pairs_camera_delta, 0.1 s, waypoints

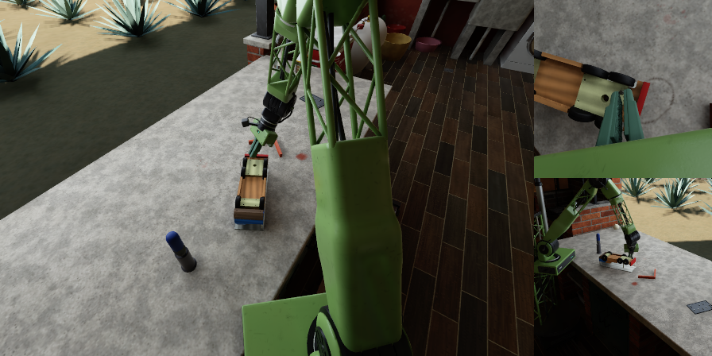R -62 -83 924, -44 75 50, -45 -67 60, 6. Base. Head -8 48. Camera 739, 0 -67 -74

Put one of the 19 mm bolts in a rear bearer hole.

position x=+0 y=+3 z=+4 grip=-6 | base forward=+0 left=+0 turn_left=+0.0 | head pan=+1.0 tilt=+0.1
